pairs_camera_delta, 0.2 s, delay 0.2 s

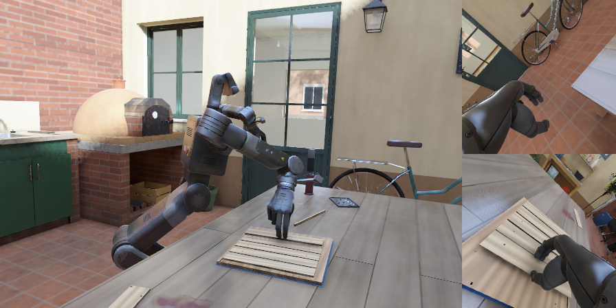R 172 254 1117, -3 99 14, -37 12 -92, 27, tips 15 27 124, 23 68 125, 6 70 125, -10 43 56, -22 42 51. L 162 -30 1994, -4 99 14, -69 8 -72, 39, tips 15 -20 124, 24 -74 126, 6 -74 126, -10 -40 66, -21 -39 60. Base. Camera 1198, 3 -99 -14

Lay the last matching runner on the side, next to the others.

R: position x=+2 y=+3 z=+0 rotation rx=+0.0 ry=+0.5 rz=+0.1 grip=-15 thumb thumb_x=+2 thumb_y=+13 thumb_z=-4 index index_x=+0 index_y=-4 index_z=-1 middle middle_x=+0 middle_y=-8 middle_z=-2 ring ring_x=+0 ring_y=+0 ring_z=+0 little little_x=+0 little_y=+0 little_z=+0 | L: position x=+0 y=+0 z=+0 rotation rx=-0.1 ry=+0.0 rz=+0.1 thumb thumb_x=+0 thumb_y=+1 thumb_z=+0 index index_x=+0 index_y=+0 index_z=+0 middle middle_x=+0 middle_y=+0 middle_z=+0 ring ring_x=+0 ring_y=+1 ring_z=+1 little little_x=+0 little_y=-1 little_z=-1 | base forward=+0 left=+0 turn_left=+0.0
